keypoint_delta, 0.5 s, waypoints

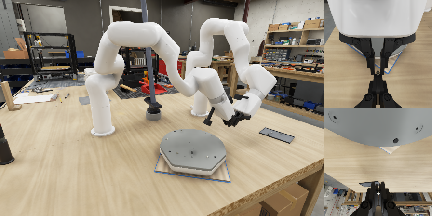R 316 334 753, 50 83 24, -43 0 90, 11. L 361 344 776, -63 71 -31, -44 0 90, 2. Camera 456, 1 34 94, 100 -2 0

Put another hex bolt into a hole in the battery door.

R499500500498501504502501495 L500500500502500496498500504
